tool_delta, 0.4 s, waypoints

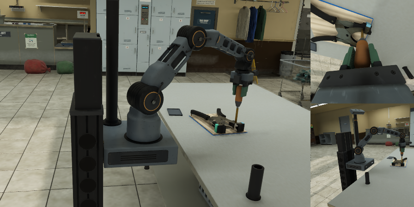R 433 369 1460, 1 100 0, 70 0 -71, 34. Base. Camera 567, 1 29 96, 100 -5 0

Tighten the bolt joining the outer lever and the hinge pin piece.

R500500505500500500490
